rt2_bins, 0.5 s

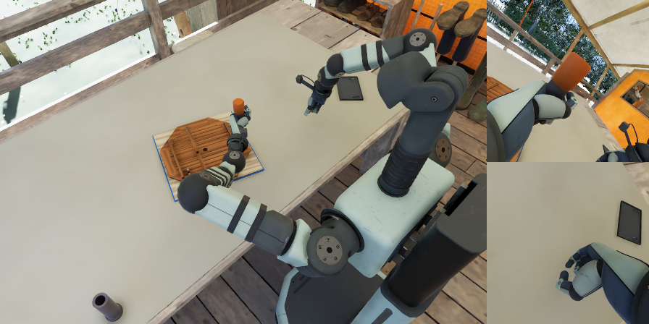R 502 -244 60, 0 57 -82, 36 -77 -53, 2, tips 15 29 90, 15 51 91, 5 37 59, -8 34 53. L 549 -17 201, 6 -100 4, -100 -6 0, 0, tips 30 -53 86, 16 -31 58, 4 -30 57, -8 -29 51. Base. Camera -74 531 994, 48 -39 -79, -66 -75 -4

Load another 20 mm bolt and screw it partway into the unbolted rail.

0 117 44 123 87 125 165 248 128 128 128 128 128 128 128 128 128 128 128 128 128 128 128 128 128 128 253 128 128 128 128 128 127 129 128 128 128 128 128 128 128 128
